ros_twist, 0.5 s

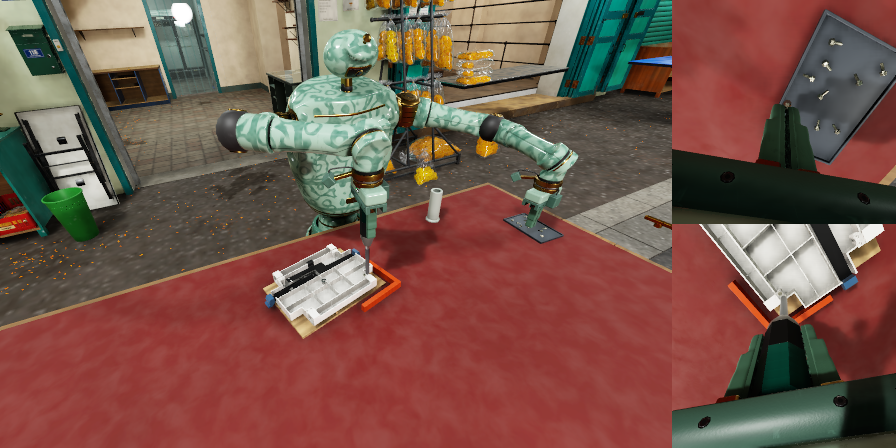R 556 -157 185, 0 1 -100, -99 17 0, 33. L 591 408 45, -1 -3 -100, -14 99 -3, 2. Base. Camera 1079 -452 598, -77 32 -55, 41 91 -5

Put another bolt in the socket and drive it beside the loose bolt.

right_twist: {linear: {x: -0.001, y: 0.001, z: 0.000}, angular: {x: 0.00, y: 0.00, z: 0.00}}
right_gripper: {position: 0.000}
left_twist: {linear: {x: -0.036, y: -0.218, z: 0.030}, angular: {x: -0.34, y: 0.25, z: 0.36}}
left_gripper: {position: 0.000}
cmd_vel: {linear: {x: 0.000, y: 0.000}, angular: {z: 0.000}}
